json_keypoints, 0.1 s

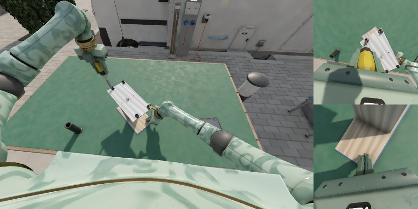R 407 95 21, 0 57 -82, 100 0 0, 2. L 510 317 332, 1 0 -100, 1 -100 0, 33. Base. Head 5 57. Camera 112 7 676, 54 5 -84, 9 -100 0
{"right": {"points": [407.2, 26.5, 119.8, 396.3, 95.1, 21.3, 418.1, 95.2, 21.4]}, "left": {"points": [508.5, 317.4, 452.2, 510.0, 291.1, 332.2, 509.5, 343.8, 332.2]}, "base": [0.0, 0.0, 0.000], "head": [0.094, 0.991]}

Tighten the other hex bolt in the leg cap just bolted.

{"right": {"points": [406.8, 26.3, 118.4, 396.7, 94.7, 19.8, 416.9, 94.8, 19.9]}, "left": {"points": [512.5, 314.9, 454.7, 513.7, 304.9, 334.7, 513.4, 324.9, 334.7]}, "base": [-0.1, -0.2, 0.000]}
